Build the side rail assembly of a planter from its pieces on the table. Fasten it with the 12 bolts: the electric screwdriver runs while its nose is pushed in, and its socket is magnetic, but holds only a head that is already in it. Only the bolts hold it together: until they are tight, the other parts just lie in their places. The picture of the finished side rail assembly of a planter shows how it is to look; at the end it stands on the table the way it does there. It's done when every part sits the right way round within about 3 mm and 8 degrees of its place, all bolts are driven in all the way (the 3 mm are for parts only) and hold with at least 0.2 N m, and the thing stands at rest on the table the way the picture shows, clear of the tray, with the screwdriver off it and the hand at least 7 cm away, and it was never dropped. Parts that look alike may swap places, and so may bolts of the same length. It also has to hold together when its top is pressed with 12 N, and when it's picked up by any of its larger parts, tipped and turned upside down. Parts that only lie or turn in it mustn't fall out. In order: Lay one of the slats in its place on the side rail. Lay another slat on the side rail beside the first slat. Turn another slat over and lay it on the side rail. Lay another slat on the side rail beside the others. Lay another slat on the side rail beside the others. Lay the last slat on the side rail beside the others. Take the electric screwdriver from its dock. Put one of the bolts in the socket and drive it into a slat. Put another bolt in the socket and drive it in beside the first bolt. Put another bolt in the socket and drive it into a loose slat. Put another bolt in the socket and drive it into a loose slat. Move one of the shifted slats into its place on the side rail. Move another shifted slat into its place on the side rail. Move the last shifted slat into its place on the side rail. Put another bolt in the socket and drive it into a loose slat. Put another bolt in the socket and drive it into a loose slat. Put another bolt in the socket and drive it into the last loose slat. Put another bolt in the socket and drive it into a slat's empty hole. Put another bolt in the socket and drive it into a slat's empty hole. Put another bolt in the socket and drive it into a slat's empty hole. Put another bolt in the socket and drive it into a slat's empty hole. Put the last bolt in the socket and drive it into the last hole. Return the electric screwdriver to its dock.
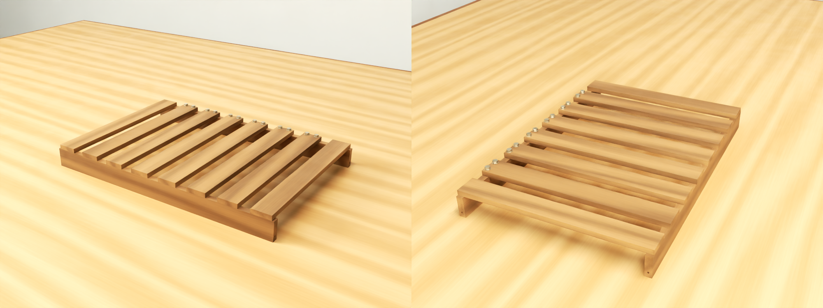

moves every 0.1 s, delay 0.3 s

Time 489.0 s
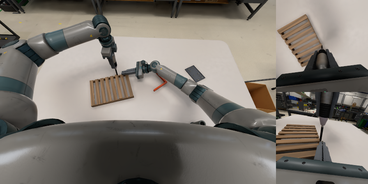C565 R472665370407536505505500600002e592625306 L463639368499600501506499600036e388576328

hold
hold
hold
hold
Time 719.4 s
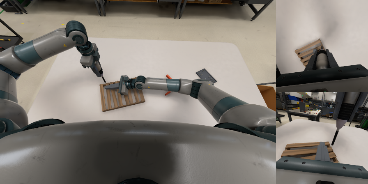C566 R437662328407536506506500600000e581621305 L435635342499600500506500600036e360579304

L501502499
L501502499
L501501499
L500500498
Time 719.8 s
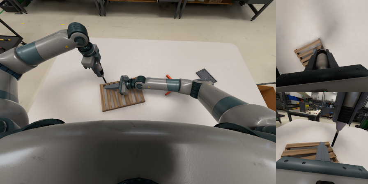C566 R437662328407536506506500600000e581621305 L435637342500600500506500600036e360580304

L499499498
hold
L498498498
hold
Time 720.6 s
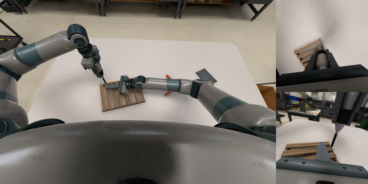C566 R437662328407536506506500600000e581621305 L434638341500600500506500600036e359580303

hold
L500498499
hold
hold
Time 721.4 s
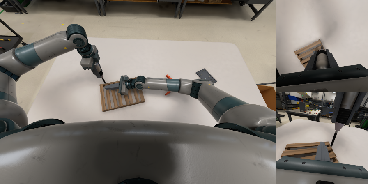C566 R437662328407536506506500600000e581621305 L434638341500600500506500600036e359580303

Le504511499
hold
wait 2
L501498499
hold
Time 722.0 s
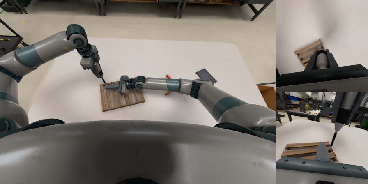C566 R437662328407536506506500600000e581621305 L434638341500600500506500600036e359582302

L501499499
hold
L501500499
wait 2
L501499498
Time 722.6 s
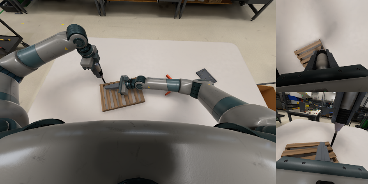C566 R437662328407536506506500600000e581621305 L434638341500600500506500600036e359583302

hold
hold
L501498499
hold
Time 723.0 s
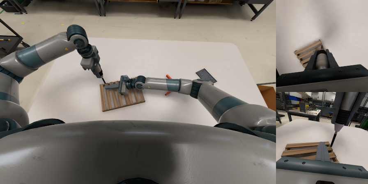C566 R437662328407536506506500600000e581621305 L434639341500600500506500600036e360583302

hold
hold
hold
hold
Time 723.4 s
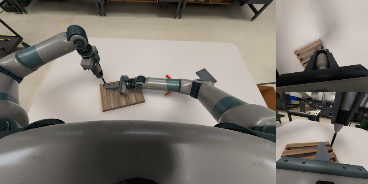C566 R437662328407536506506500600000e581621305 L434639341500600500506500600036e359583302

L501499499
hold
hold
hold
hold
L501498499
hold
hold
L501499499
hold
L501498499
hold
L501499499
hold
L501498499
hold
hold
L501499499
hold
hold
L501498499
hold
L501499499
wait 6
L501498499
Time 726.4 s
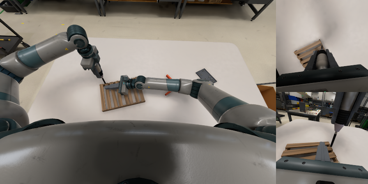C566 R437662328407536506506500600000e581621305 L434639341500600500506500600036e359583302

hold
L501499499
hold
L501498499
hold
L501499499
hold
hold
L501498499
hold
L501499499
hold
hold
L501498499
hold
L501499499
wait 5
L501498499
hold
L501499499
hold
hold
L501498499
hold
L501499499
hold
hold
L501498499
hold
L501499499
hold
hold
hold
L501498499
hold
L501499499
hold
hold
L501498499
hold
L501499499
hold
hold
L501498499
hold
L501499499
hold
hold
L501498499
hold
hold
L502499499
hold
hold
L501498499
hold
hold
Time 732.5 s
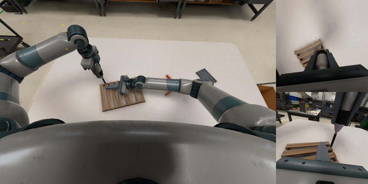C566 R437662328407536506506500600000e581621305 L434639341499600500506500600036e360583302

hold
hold
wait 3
Le502505500
L501498499
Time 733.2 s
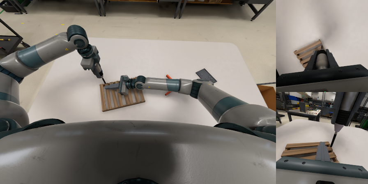C566 R437662328407536506506500600000e581621305 L434639341500600500506500600036e360583302

hold
L501499499
hold
hold
L501499498
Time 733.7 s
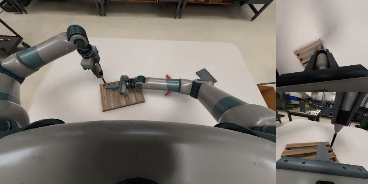C566 R437662328407536506506500600000e581621305 L434639341500600500506500600036e360584302

hold
hold
hold
L501499499
hold
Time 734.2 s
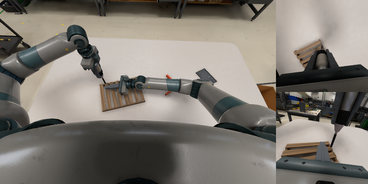C566 R437662328407536506506500600000e581621305 L434639341500600501506499600036e360584302

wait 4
L501498499
hold
hold
L501499499
hold
hold
L501498498
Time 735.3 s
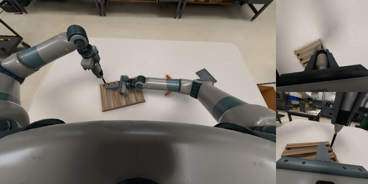C566 R437662328407536506506500600000e581621305 L434639341500600500506500600036e360584302

hold
L501499499
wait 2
L501498499
hold
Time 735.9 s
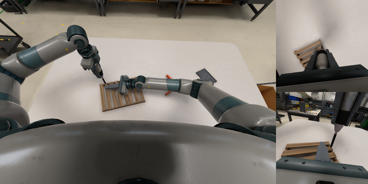C566 R437662328407536506506500600000e581621305 L434639341500600501506499600036e360584302

hold
L501499498
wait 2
L501498499
hold
L501499499
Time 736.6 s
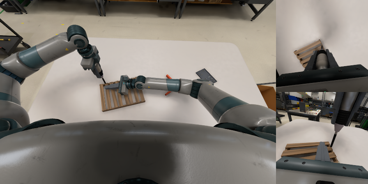C566 R437662328407536506506500600000e581621305 L434639341500600501506499600036e360584302

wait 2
L501498499
hold
L501499499
R501500499
R501504498
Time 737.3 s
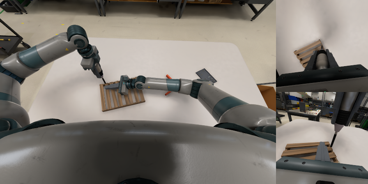C566 R437662328407536506506500600000e581621305 L434639341500600500506500600036e360584302

R501508498 L501498498
R501509498
R500507499 L501499499
R500505498
R500504498
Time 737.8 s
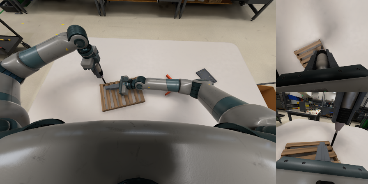C566 R437664328407536506506500600000e581621305 L434639341499600501506499600036e360584302

R501503499
R501502499
R501501499 L501498499
R501501498
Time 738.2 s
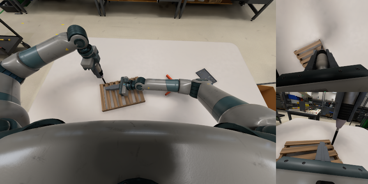C566 R437666328407536506506500600000e580621305 L434639341499600501506500600036e360584302

R501501498
L501499498
hold
hold
hold
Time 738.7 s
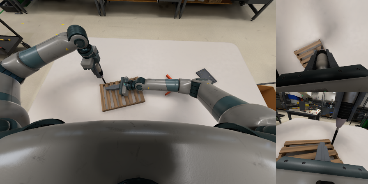C566 R437667328407536506506500600000e580621306 L434639341499600500506500600036e360584302

hold
hold
R501501498
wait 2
Re497526471 L501498499
hold
L501499499
hold
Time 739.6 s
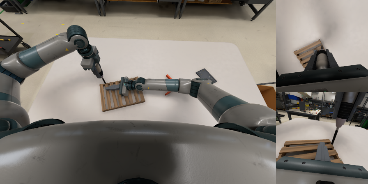C566 R437667328407536506506500600000e580622305 L434639341499600501506499600036e360584302

hold
hold
hold
hold
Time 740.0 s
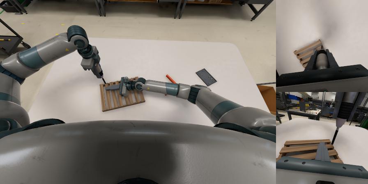C566 R437667328407536506506500600000e580627299 L434639341499600501506499600036e360584302

L501498499
hold
L501499499
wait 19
L501498499
hold
L501499499
hold
hold
hold
hold
hold
hold
hold
L501500499
L501501499
L500502499
hold
L500502498
hold
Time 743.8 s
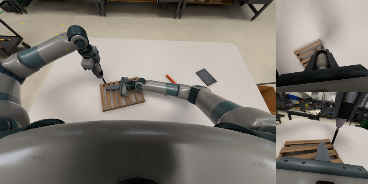C566 R437667328407536506506500600000e580627299 L434639341499600501506499600036e360584302

hold
L501502499
hold
hold
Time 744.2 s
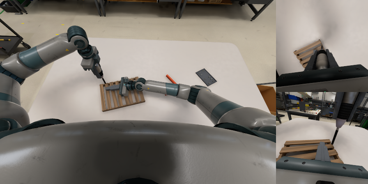C566 R437667328407536506506500600000e580627299 L434639341500600501506499600036e360585302

L500502498
L500502498
hold
hold
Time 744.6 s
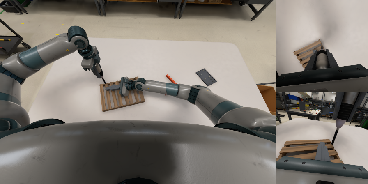C566 R437667328407536506506500600000e579627299 L434640341499600501506499600036e360585302

hold
L501502499
hold
hold
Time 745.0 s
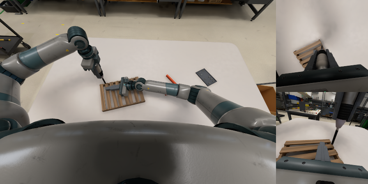C566 R437667328407536506506500600000e579627299 L434640341500600501506499600036e360585301

L500502498
hold
L500502498
hold
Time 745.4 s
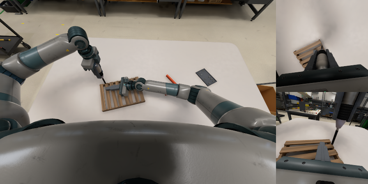C566 R437667328407536506506500600000e579627299 L434640341500600501506499600036e360585302

hold
L501503499
hold
hold
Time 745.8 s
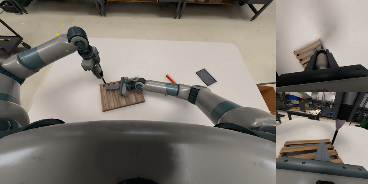C566 R437667328407536506506500600000e579627299 L434640341500600501506499600036e359585301

hold
hold
hold
L500501498
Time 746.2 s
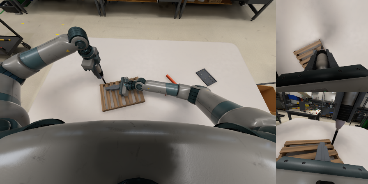C566 R437667328407536506506500600000e579627299 L434640341500600501506499600036e360585301

Le502506499
L500502498
hold
hold
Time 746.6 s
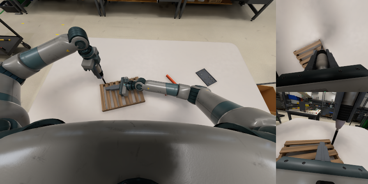C566 R437667328407536506506500600000e579627299 L434640341500600501506499600036e360585301

hold
hold
hold
L501503499
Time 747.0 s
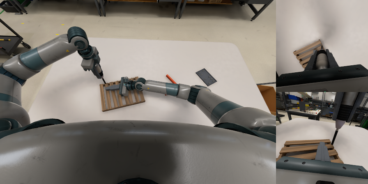C566 R437667328407536506506500600000e580627299 L433640341500600501506499600036e360586301

hold
hold
hold
L500502498
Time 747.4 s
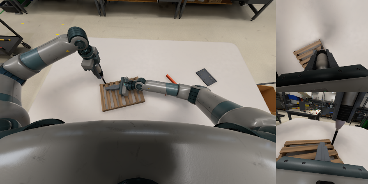C566 R437667328407536506506500600000e579627299 L434640341500600501506499600036e360586301

hold
hold
hold
L501503498
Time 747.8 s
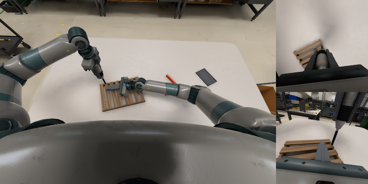C566 R437667328407536506506500600000e579627299 L434640341500600501506499600036e360586301

hold
hold
L501502498499501500500
hold
